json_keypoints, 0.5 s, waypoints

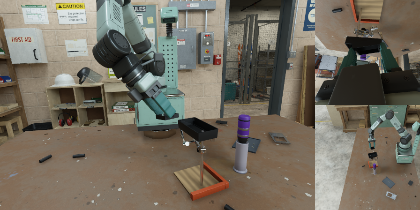R 441 -18 252, -7 59 -80, -90 -39 -21, 55. Camera 917 -73 391, -97 7 -24, 8 100 -4
{"arm": {"points": [449.7, -89.6, 348.2, 474.6, -3.9, 259.7, 407.3, -32.9, 244.3]}}

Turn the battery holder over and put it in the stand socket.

{"arm": {"points": [440.2, 1.5, 341.0, 452.1, 77.7, 243.5, 389.8, 59.3, 243.2]}}
